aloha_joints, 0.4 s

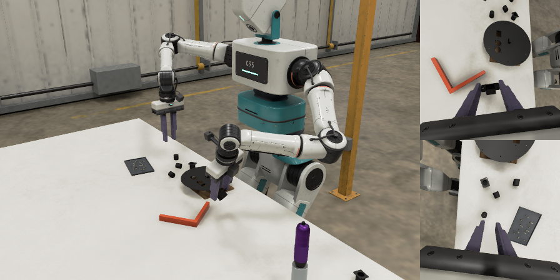R joints 104 54 -117 119 -91 72 -30, 391 -238 107, 0 0 -100, 100 5 0, 30. L joints 43 50 -42 95 -94 94 141, 440 233 82, -12 -40 -91, -94 -26 24, 49. Torso joints 354. Base. Camera 1081 1237 751, -48 -79 -38, -85 52 -2
[0.750, 0.872, -0.731, 1.653, -1.633, 1.632, 2.454, 0.39, 1.821, 0.944, -2.049, 2.076, -1.580, 1.260, -0.520, 0.23, 0.354, 0.000, 0.000, 0.000]

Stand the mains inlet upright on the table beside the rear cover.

[0.726, 0.707, -0.714, 1.580, -1.601, 1.469, 2.359, 0.31, 1.821, 0.944, -2.050, 2.077, -1.582, 1.260, -0.517, 0.23, 0.354, 0.000, 0.000, 0.000]
